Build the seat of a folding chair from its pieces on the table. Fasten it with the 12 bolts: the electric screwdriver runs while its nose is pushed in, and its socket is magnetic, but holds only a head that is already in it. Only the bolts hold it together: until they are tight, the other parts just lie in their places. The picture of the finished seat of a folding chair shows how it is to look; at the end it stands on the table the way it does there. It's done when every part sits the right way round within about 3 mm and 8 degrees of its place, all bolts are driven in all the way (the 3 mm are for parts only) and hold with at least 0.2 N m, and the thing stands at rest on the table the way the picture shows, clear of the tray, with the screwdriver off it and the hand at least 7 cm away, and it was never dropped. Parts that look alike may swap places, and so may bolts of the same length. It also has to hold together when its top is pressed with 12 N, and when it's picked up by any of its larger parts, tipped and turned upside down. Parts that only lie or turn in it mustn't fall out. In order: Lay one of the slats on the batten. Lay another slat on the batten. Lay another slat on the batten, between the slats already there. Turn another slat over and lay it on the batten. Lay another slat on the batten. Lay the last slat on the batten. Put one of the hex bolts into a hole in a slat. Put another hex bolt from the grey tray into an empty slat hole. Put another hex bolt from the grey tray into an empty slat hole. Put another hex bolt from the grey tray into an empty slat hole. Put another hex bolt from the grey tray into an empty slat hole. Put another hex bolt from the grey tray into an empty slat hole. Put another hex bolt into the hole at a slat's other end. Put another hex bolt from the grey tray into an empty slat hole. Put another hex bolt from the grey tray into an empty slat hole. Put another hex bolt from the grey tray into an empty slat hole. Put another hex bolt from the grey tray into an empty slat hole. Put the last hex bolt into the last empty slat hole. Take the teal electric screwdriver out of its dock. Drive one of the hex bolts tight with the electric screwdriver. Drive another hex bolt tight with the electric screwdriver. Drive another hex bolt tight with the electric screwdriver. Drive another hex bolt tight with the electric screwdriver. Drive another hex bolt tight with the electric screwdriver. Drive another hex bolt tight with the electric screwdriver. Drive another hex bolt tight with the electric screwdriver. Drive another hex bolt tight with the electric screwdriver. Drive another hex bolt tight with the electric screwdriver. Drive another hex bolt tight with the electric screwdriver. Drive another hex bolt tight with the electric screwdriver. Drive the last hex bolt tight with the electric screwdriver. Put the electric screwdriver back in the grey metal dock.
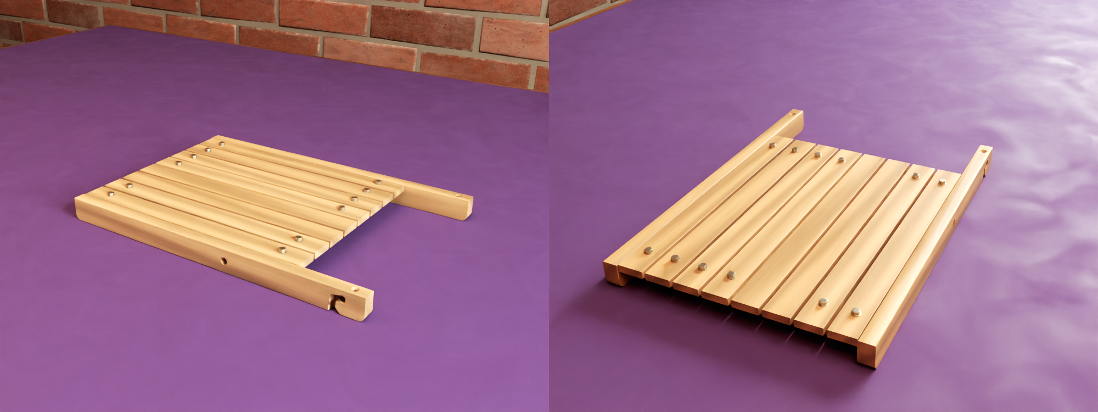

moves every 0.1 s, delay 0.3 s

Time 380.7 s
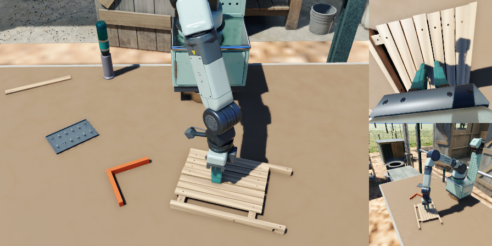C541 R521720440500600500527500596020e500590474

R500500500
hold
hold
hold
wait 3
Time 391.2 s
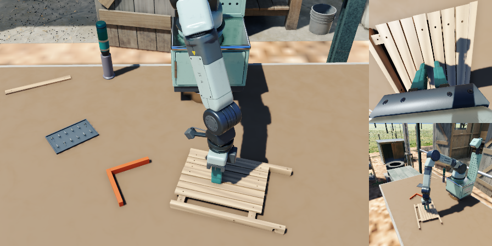C541 R521720440500600500527500596020e500590474

hold
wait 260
R499497501
R499493501500500500512
R494490504500503500500
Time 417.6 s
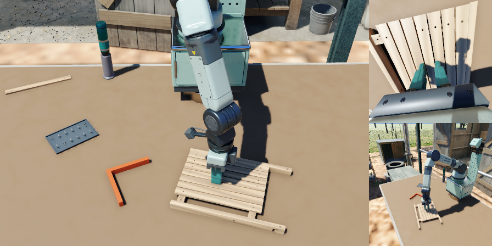C541 R521720440500600500527500596024e500590474

R487489510500506500500
R477490517500509500500
R469492521500513500500
R464495526500516500500
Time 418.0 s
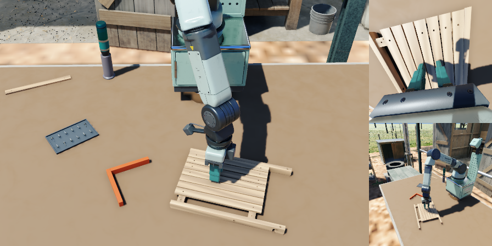C541 R519717442500600500530500595035e499588475

R463497528500516500500
R461496530500517500500
R461496530500518500500
R461496530501518500500
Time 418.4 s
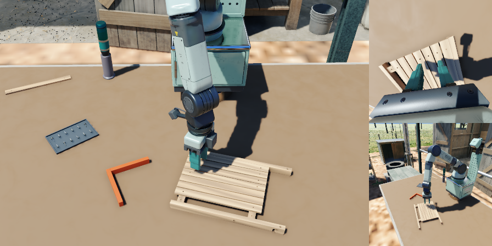C541 R506714451500600499548500588036e494581480

R461497530501517500500
R462498530500516500500
R459498531500517500500
R460499529500517500500
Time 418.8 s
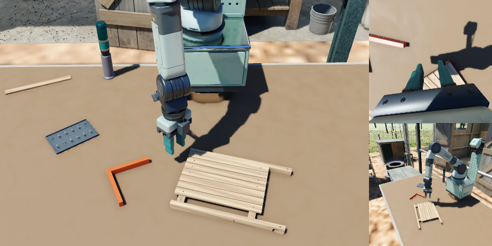C541 R488712464500600500570500572036e486576486

R460500529500518500500
R462500528500517500500
R462500528501517500500
R460500529501517500500
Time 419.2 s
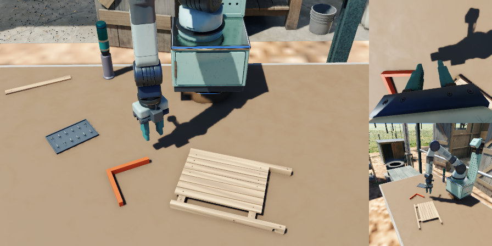C541 R471712477500600499586500551036e475573493

R461501529500517500500
R461502530500518501500
R461502530500517501500
R460501530500517500500
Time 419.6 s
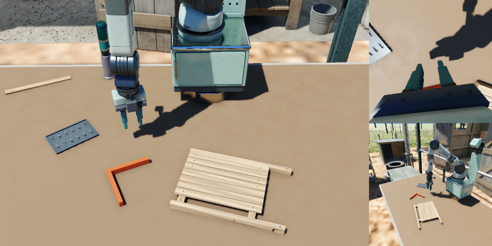C541 R454712490501600500596499527036e462573503

R462501529500517500500
R462501529501517500500
R462501529500517500500
R461500530500517500500
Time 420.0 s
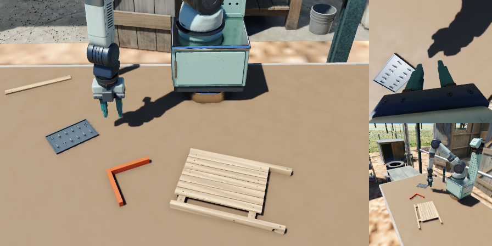C541 R436713503500600499600500501036e450574516

R462499529500517500500
R460499530500518500500
R459499530500517501500
R460500531500517501500
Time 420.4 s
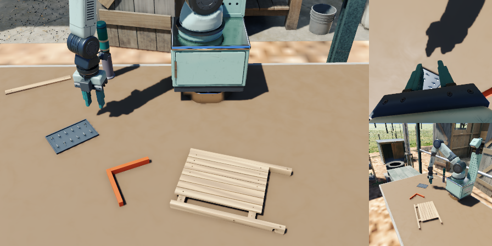C541 R419713516500600500597500475036e440577532

R462501530500517500500e488512529
R463502529500517500500
R463502531500518500500
R464502531500517500500
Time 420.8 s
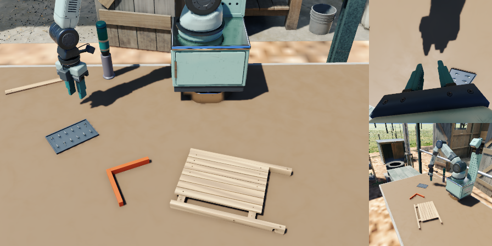C541 R402713529500600500587500451036e435580546

R463503531501517500500
R463504530501517500500
R462505531500517501500
R463505530500517501500
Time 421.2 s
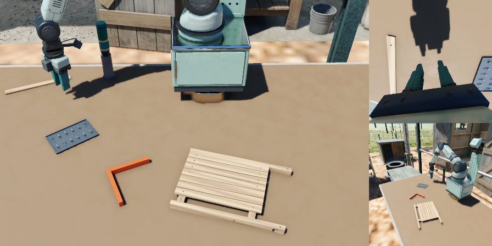C541 R386713543500600499571499430036e430587556

R466506526500515500500
R471508522500512500500
R479510515500509501500
R489509507500505501500
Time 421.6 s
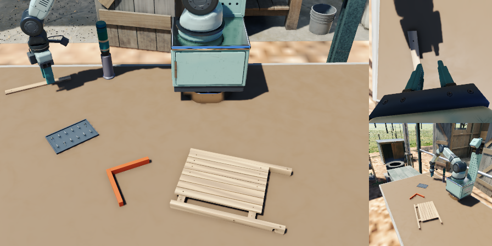C541 R370715555500600500551500414036e426596563

R495508503
R498505501
hold
hold
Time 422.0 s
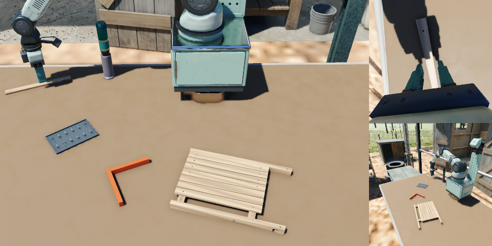C541 R362719561500600500541499409036e423606565

hold
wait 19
R500503500
R500506500
R500509500
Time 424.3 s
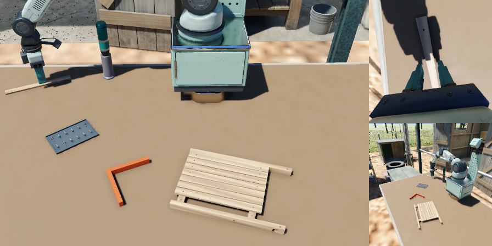C541 R362720561500600500541500409036e422607565

R500510500
R500509500
R500506500
R500504500
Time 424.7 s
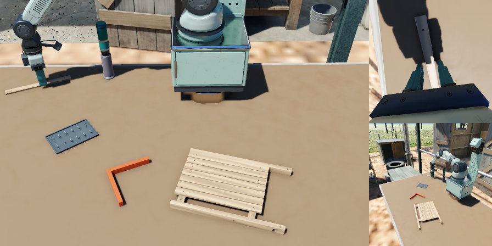C541 R362723561500600500541500409036e422609565

R500503499
R500502499
hold
hold
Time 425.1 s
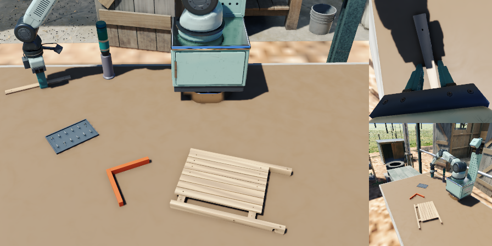C541 R362726561500600500541500409036e421611565

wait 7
R500501499500500500492
R500500499
R500499499
R500498501
R500497501
hold
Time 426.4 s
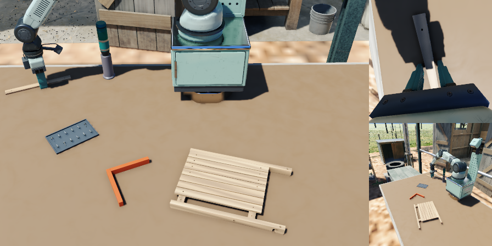C541 R362726561500600500541500409029e421611565

hold
R500500500500500500486
hold
hold
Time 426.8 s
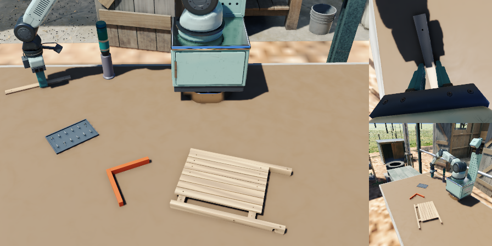C541 R362725561500600500541500409028e421611565

hold
hold
hold
R500500500500500500490
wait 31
R500499500
R500495500
R501489500
R502479498499500500500
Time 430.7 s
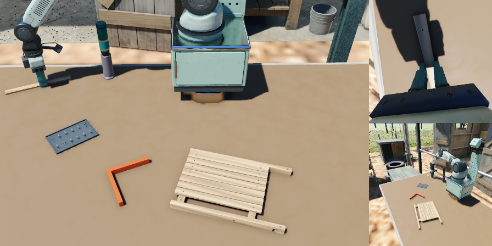C541 R362725561500600500541500409020e421611565

R504470495497500499500e508477508
R508463492495500498500
R512461489494500498500
R516457486492500498500
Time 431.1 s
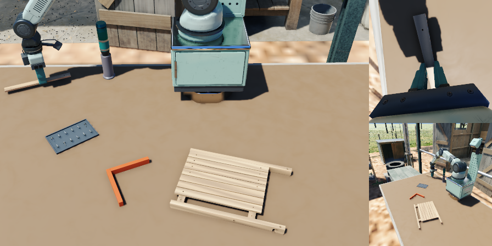C541 R362720561500600499541500409020e423606565

R518457484491500497500
R519459482490500496500
R521464479488500496500
R525471476486500496500
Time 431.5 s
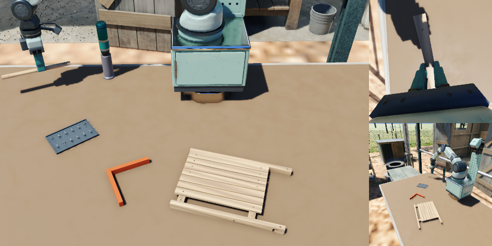C541 R367703556502600490540491409020e428592569

R529479472484500495500
R531489469483500494500
R533495467482500494500
R533497467482500495500e506505526
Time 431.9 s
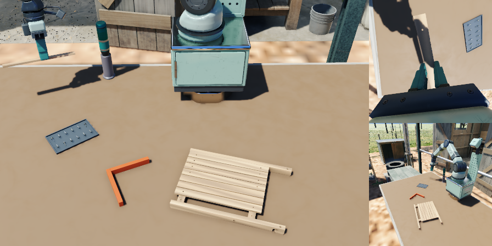C541 R377687547507596474540473412020e436581575

R534498467482500495500
R534499467482500495500
R534499468481500494500
R534499469481500494500
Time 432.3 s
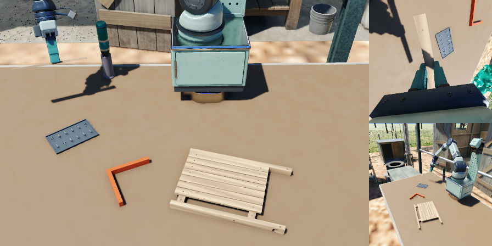C541 R391684533515586450536449422020e440579584

R533499469482500495500
R534497468482500495500
R533494469483500495500
R530490472484500495500
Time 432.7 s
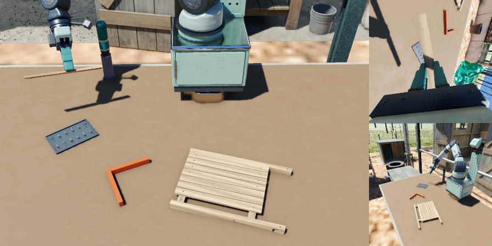C541 R406683519521567429531427439020e441586595

R525489478487500496500
R517492485491500498500
R509496491495500498500
R504498496498500499500
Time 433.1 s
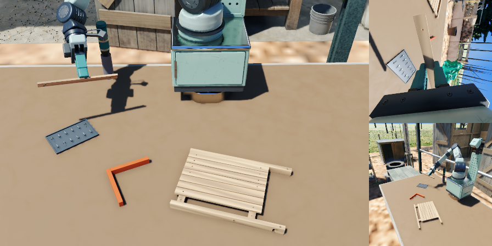C541 R420680506525546415525412460020e440598604

R501500499
hold
hold
hold
